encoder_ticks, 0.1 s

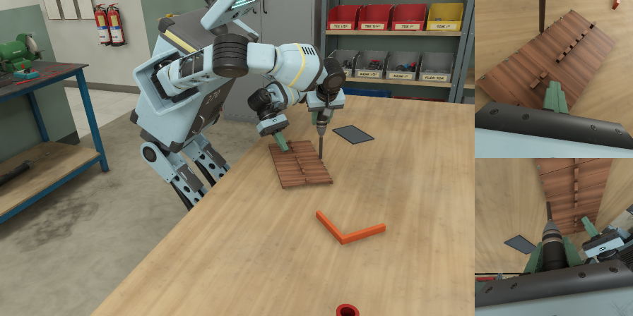R joints 147 22 -126 83 -33 64 96, 536 -73 161, -23 40 -89, -86 -51 -1, 36. L joints 87 15 -90 126 16 -91 73, 399 -58 27, 59 -34 -73, -50 -87 0, 0. Torso joints 345. Base. Camera 847 -1253 674, -42 78 -47, 89 44 -7
3718,2304,619,2991,1675,2776,3139,36,3036,2219,1027,3487,2229,1015,2878,0,345,0,0,2048

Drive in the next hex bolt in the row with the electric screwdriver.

3710,2302,616,2991,1671,2769,3137,0,3033,2219,1025,3477,2234,1021,2876,0,345,0,0,2048
